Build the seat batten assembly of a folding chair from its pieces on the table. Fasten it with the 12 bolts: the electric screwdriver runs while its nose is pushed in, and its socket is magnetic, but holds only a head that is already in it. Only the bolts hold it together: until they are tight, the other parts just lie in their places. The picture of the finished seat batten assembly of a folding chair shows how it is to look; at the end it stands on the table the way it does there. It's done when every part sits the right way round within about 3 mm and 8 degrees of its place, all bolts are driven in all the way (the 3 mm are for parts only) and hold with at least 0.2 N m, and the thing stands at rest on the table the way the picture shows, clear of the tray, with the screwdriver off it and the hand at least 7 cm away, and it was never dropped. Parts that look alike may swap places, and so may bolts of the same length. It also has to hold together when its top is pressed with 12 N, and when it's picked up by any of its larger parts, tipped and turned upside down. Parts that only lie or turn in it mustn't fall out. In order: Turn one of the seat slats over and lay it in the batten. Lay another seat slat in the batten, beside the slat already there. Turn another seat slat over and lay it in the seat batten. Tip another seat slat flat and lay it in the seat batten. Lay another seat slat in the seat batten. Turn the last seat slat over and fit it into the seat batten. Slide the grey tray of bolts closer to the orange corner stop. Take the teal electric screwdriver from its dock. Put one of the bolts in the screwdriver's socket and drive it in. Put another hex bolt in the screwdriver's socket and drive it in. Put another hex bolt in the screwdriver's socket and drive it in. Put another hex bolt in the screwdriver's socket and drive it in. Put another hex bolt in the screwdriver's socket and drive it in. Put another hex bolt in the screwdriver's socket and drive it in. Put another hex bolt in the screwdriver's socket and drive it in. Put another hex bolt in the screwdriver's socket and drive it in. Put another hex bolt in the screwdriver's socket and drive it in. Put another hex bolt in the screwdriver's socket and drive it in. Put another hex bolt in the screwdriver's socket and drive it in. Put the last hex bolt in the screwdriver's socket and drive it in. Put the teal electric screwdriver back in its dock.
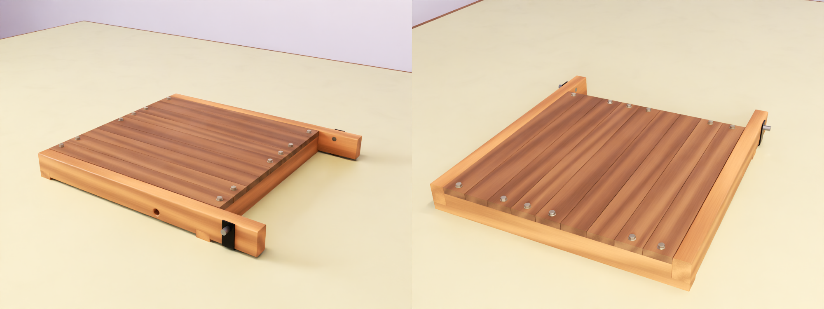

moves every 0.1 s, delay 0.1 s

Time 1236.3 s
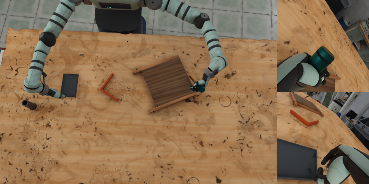C576 R386859337513597518584499446003t515528590i515551592m505536562e371823412 L576828340405509471473429565000t512455598i518460602m504470597e593818440

hold
hold
hold
hold
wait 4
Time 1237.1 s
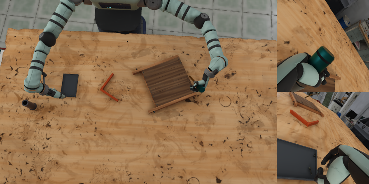C576 R386859337513597518584499446003t515528590i515551592m505536562e371823412 L576828340405509471473429565000t512455598i518460602m504470597e593818440

hold
hold
hold
hold
hold
Lt506491496
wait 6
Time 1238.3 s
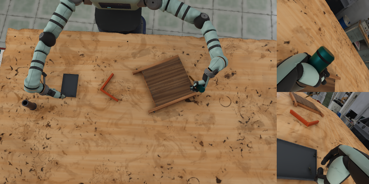C576 R386859337513597518584499446003t515528590i515551592m505536562e371823412 L576828340405509471473429565000t512455598i518461602m504470597e593818440

hold
hold
hold
hold
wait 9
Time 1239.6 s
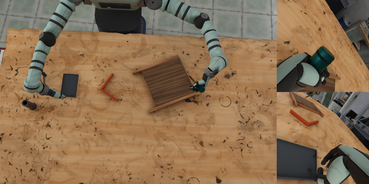C576 R386859337513597518584499446003t515528590i515551592m505536562e371823412 L576828340405509471473429565000t512455598i518461602m504470597e593818440

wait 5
Lt507490495
hold
hold
hold
hold
